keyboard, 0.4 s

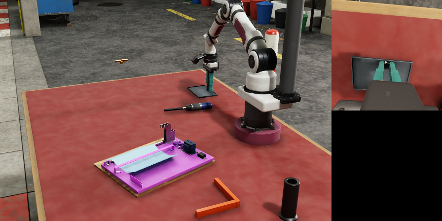R 199 680 1893, 0 100 0, 33 0 -94, 12. Camera 1456, -1 38 92, 100 2 0

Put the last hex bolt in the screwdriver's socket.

> a3 r2 s2 q3 x3
